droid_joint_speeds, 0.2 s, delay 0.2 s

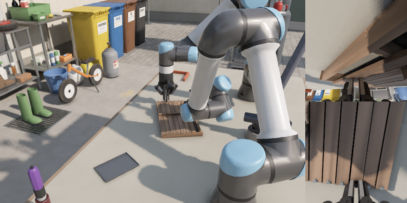R joints 18 16 119 135 90 -105, 488 -144 814, -1 0 -100, 84 54 -1, 6. L joints 55 35 126 205 108 18, 360 -106 811, 64 -37 -68, 50 87 0, 8. Camera 72 1046 1454, 34 -82 -47, -93 -38 -2

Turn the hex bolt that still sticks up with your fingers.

[0.00, 0.00, 0.00, 0.00, 0.00, 0.00, 1.00, 0.00, 0.00, 0.00, 0.00, 0.00, 0.00, 0.90]
